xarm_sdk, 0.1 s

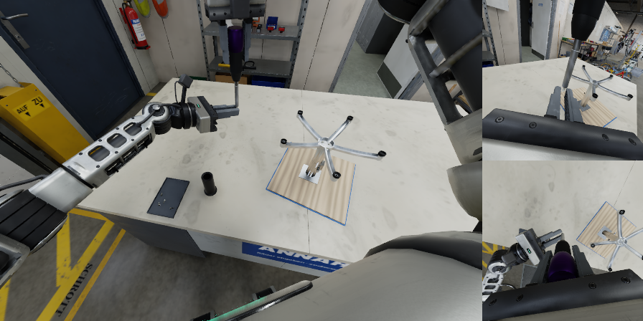R 547 -151 416, 0 0 -100, 0 -100 0, 37. L 545 -140 271, 16 -97 -19, -99 -17 0, 9. Base. Head -18 50. Camera 114 -24 571, 61 -20 -77, -31 -95 0
right.set_servo_cartesian([546.9, -151.0, 415.6, 179.8, 0.0, -0.2])
right.set_gripper_position(283)
left.set_servo_cartesian([544.7, -139.8, 270.9, -179.6, -78.9, -80.7])
left.set_gripper_position(70)
base.move(0.0, 0.0, 0.0)
head.move(-18.0, 50.0)

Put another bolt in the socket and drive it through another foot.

right.set_servo_cartesian([546.7, -150.9, 416.8, 179.8, -0.1, -0.2])
right.set_gripper_position(207)
left.set_servo_cartesian([543.9, -137.0, 269.8, -179.4, -79.0, -81.0])
left.set_gripper_position(128)
